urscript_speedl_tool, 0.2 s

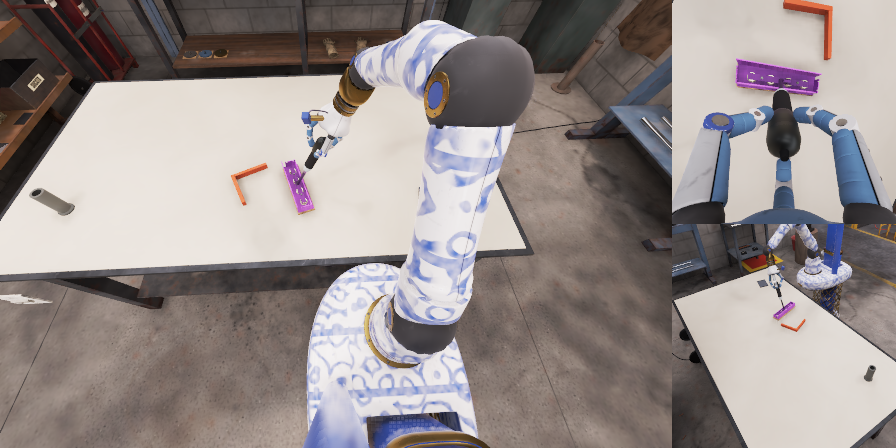R -52 514 531, -46 89 3, 2 -2 100, 29, tips 0 -22 145, 17 11 145, -22 12 145. Base. Camera 701, 0 88 48, 100 0 0

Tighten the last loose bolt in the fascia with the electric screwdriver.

speedl(in_tool([0.013, -0.004, -0.022, -0.01, -0.01, 0.02]), a=5)
rq_move(230)
set_thumb([0.000, 0.000, 0.000])
set_index([0.000, 0.000, 0.000])
set_middle([0.000, 0.000, 0.000])
set_base([0.000, 0.000, 0.00])
